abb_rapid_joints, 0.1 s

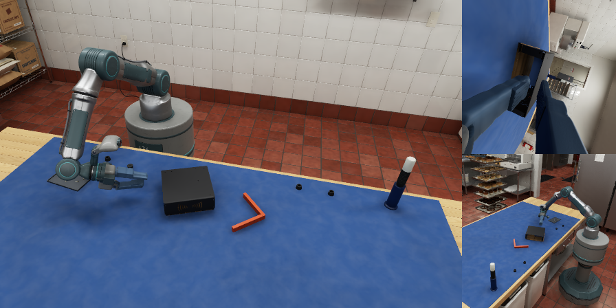R joints 4 53 89 58 94 -58, 542 173 91, -40 87 -29, -13 26 96, 17. Torso joints 56. Base. Camera 1375 664 884, -79 -16 -59, -23 97 3
MoveAbsJ [4.0,53.1,88.6,57.8,93.8,-57.5], vmax, fine, tool0;
g_MoveTo 16.8;
Set_torso [56.0];
Set_base [0.0,0.0,0.0];

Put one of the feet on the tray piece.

MoveAbsJ [6.1,46.1,95.6,48.2,85.5,-59.8], vmax, fine, tool0;
g_MoveTo 20.9;
Set_base [0.1,-0.2,0.0];
